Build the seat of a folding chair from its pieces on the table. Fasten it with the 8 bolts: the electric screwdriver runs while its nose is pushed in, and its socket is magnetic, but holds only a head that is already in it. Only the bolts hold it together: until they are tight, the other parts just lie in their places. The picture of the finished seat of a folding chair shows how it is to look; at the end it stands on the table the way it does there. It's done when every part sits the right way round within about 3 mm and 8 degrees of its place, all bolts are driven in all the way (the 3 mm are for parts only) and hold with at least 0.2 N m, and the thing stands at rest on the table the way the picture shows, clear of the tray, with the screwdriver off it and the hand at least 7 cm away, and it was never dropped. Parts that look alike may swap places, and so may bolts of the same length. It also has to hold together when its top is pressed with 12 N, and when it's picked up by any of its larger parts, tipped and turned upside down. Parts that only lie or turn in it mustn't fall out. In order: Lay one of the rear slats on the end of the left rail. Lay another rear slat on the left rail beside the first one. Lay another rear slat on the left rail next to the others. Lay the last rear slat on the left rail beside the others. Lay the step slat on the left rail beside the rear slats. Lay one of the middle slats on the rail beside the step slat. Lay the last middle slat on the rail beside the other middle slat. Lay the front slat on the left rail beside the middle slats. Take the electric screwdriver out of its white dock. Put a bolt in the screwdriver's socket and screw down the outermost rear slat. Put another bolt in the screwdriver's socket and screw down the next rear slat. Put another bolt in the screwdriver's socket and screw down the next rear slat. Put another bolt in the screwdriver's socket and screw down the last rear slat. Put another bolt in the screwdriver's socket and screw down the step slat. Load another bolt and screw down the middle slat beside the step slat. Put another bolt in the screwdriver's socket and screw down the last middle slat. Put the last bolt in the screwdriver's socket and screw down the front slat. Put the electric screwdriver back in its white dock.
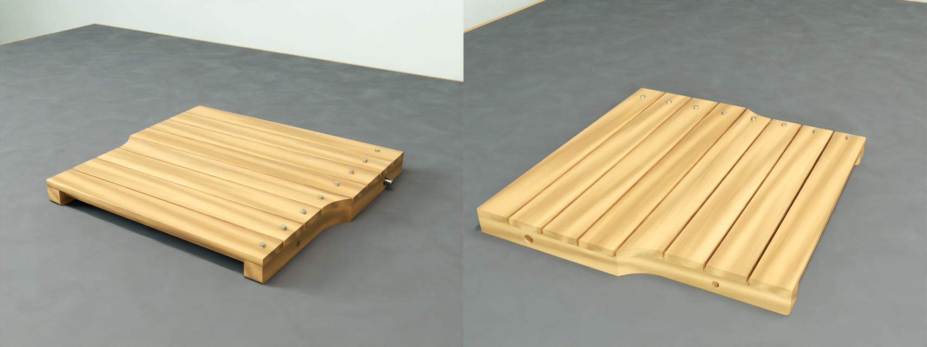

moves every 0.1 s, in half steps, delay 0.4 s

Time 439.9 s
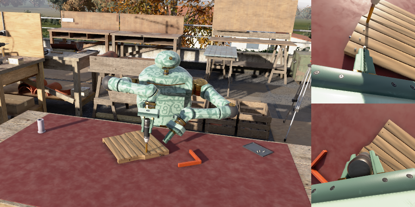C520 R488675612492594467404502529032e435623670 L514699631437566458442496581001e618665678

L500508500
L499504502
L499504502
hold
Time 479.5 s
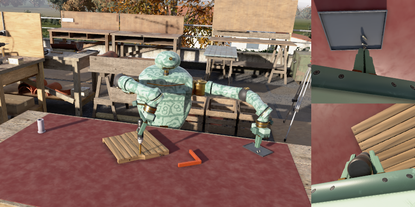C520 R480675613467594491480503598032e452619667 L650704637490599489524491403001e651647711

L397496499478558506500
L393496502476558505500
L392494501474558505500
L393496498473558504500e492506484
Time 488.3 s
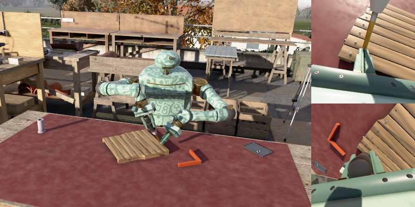C520 R495673620536593496410536525032e424632672 L512700631437565458443497582001e617668678

hold
hold
hold
hold
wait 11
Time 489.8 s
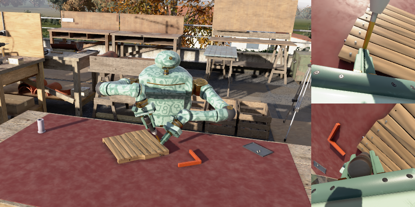C520 R495673620536593496410536526032e424632672 L512700631437565458443497582001e617668678

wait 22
L500498500499500502514
L500498500499500502511
hold
hold
L502498505
L507494509
R498496499 L517488511502498501500
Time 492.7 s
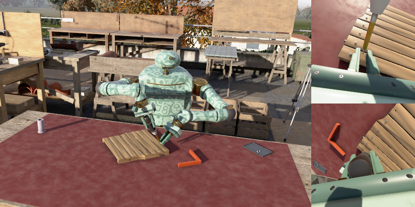C520 R495673620536593496410536526032e424632672 L512700630436564458443497582012e617668679

R493494497499500504500 L532482513507494503500
R483490489494502510500 L547482512517486505503
R464482477485504520500 L563488515529476509500
R445478465482506529500 L575494511538466513495
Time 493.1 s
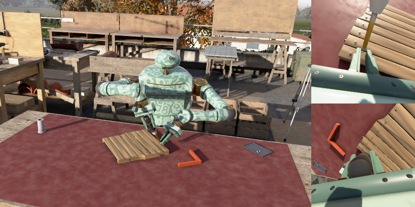C520 R495673620536593496410536526032e424632672 L513699631436564458442497582012e619668680

R431474453476508538500 L585498504546458514500
R427474447473510541500 L589500499548454515500
R436482455477508536500 L589502499548450515500
R453492468482506527500 L589502499548448515500
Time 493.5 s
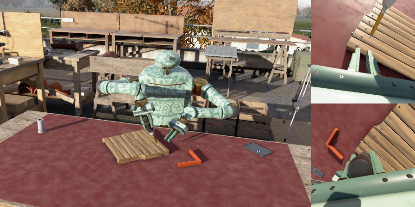C520 R489671616525596488407528525031e425627673 L525697634438567459432481571012e629664685

R473502481490504515500 L591500498549448513500
R489508491495502507500 L591500498547446512500
R494506498 L588502501543444511500
R499502502 L587502503542442508500
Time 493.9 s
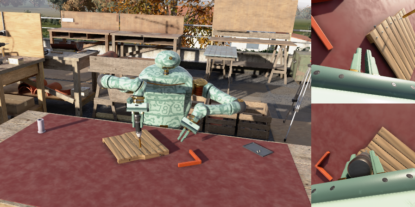C520 R474666606497596471404506528032e427620674 L545698634444574464418452531010e639659694

L589504504542442508500
L591504500540442508500
L591502498538440507500
L593502499536438506500
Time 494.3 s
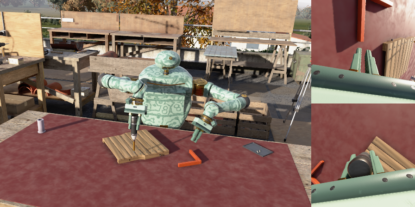C520 R471668603492594467404502529032e428620674 L568699635451581468423443471010e646654702

L593504499533438503500
L595504500532436502500
L594502501532434502500
L591502504530436501500
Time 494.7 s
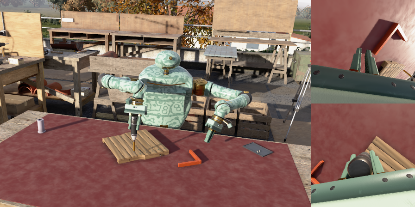C520 R471668603492594467404502529032e428621674 L586700635458586472446452431010e650651709

L590502502529434499500
L587504498527434498500
L590504497523434496500e501486498
L593504499522432494500
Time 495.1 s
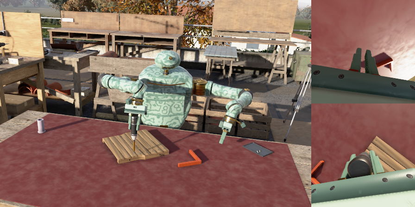C520 R471668603492594467404502529032e428621674 L607701637469592476489471405010e652649713

L593500499520432493500
L591500498518432492500
L591502500516432492500
L588506501515434489500
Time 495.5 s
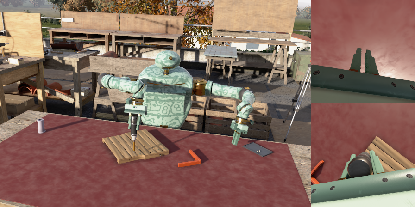C520 R471668603492594467404502529032e427621673 L626702638481596481538490408010e652646713

L580510500513440488500
L565514498510450491500
L548520500505464493500
L529522503502480494500
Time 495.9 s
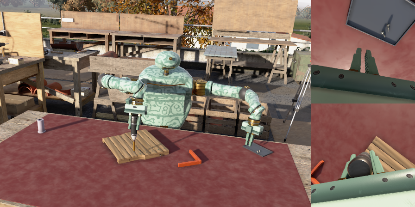C520 R471668603492594467404502529032e427621673 L647703638495599490583498444010e651645711

L512520503501492496500
L502514501
hold
hold
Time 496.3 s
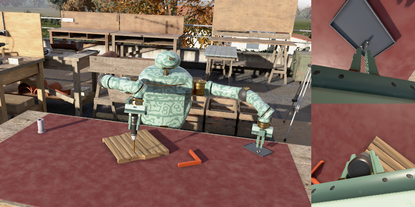C520 R472668603492594467404502529032e427621673 L658706638502600495595497468010e649646708

hold
hold
hold
hold
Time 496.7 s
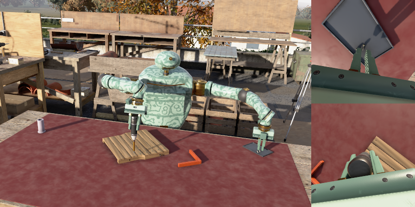C520 R471668603492594467404502529032e427621673 L658709638503600495595496470010e649647707

hold
hold
hold
hold
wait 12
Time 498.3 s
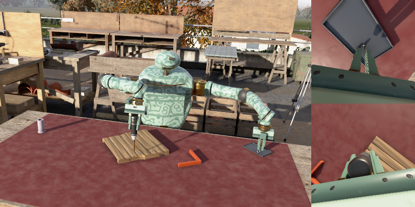C520 R471668603492594467404502529032e427621673 L658709638503600495595496470010e649647707

hold
R499500502 L500500506
R499504502 L502504512
R499508502 L504506517
R499508502 L504508517
R499506502 L504512512
R499504502 L501512507
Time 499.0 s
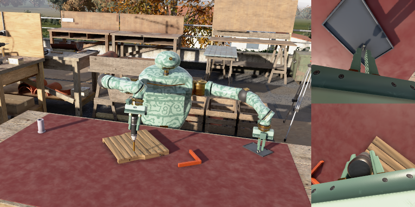C520 R471669603492594467404502529032e427621673 L658709639503600495595496470010e650647708

R499504502 L501508503
R499502502 L499504502
hold
hold
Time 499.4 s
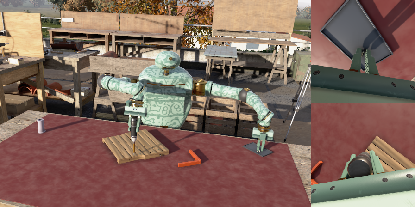C520 R471671603492594467404502529032e427622673 L659712641503600495595496470010e651648711

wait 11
L499498502500500500489
R501500503
R501504503
R499506502
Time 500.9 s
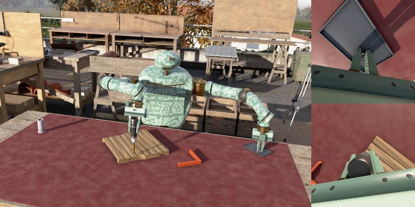C520 R471672603492594467404502529032e427623673 L659713641503600495595496470010e651648711

R499508502
R499510502 L504498500
R499514502 L507498499
R500512500 L508500497
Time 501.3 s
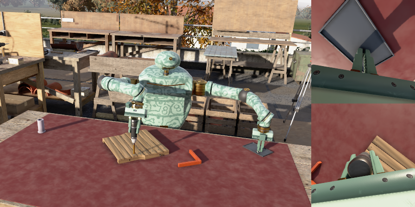C520 R471673603492594467404502529032e427623673 L659713641503600496595496470006e651648711

L509500499
L506500500
L503498499500498500514
L500498500500498500505
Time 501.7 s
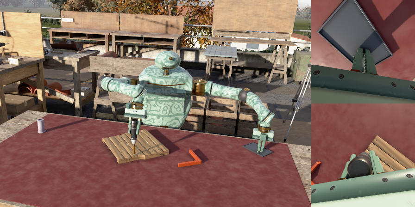C520 R471674603492594467404502529032e427624673 L660713641503600495595496470006e650648710

hold
R499508502500500500500
hold
L498498495e496492494
